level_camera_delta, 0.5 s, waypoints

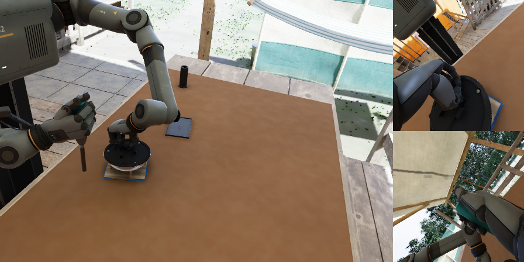R -219 395 703, 44 -32 84, 84 -17 -51, 0, tips 69 94 78, 24 36 85, 6 25 70, -12 22 62. L -180 653 867, -4 100 7, 89 7 -45, 0, tips 16 -38 107, 24 -53 108, 6 -44 67, -13 -42 59. Base. Camera 1478, 6 55 83, 99 -10 0

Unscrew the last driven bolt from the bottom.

R500500501500500500500t496502500i500499494m500501495r500502495 L502500499499458500500t502497498i500503499m500500500r500501501 B500500501
